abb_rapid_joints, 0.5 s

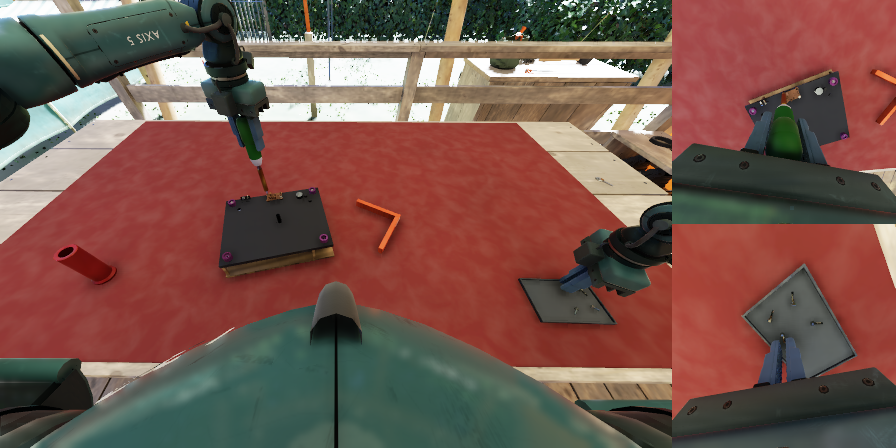R joints 78 96 -97 106 -94 71 126, 319 -505 26, 0 0 -100, -90 43 0, 8. L joints 105 29 -99 68 -77 93 18, 570 191 213, 1 -1 -100, -36 -93 1, 35. Torso joints 317. Base. Head 0 50. Camera 106 0 480, 64 0 -77, 0 -100 0
T_ROB_R: MoveAbsJ [78.3,96.0,-97.5,106.3,-94.3,71.4,126.4], vmax, fine, tool0;
T_ROB_R: g_MoveTo 7.6;
T_ROB_L: MoveAbsJ [104.7,29.2,-98.8,68.4,-77.4,92.9,17.7], vmax, fine, tool0;
T_ROB_L: g_MoveTo 34.5;
Set_torso [316.6];
Set_base [0.0,0.0,0.0];
Set_head [0.0,50.0];

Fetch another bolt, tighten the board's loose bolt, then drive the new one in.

T_ROB_R: MoveAbsJ [77.1,95.2,-98.5,105.6,-94.8,69.2,126.6], vmax, fine, tool0;
T_ROB_R: g_MoveTo 8.8;
T_ROB_L: MoveAbsJ [104.7,29.3,-98.8,68.5,-77.4,92.9,17.7], vmax, fine, tool0;
T_ROB_L: g_MoveTo 0.9;
Set_base [0.0,0.1,0.0];
Set_head [0.0,49.9];
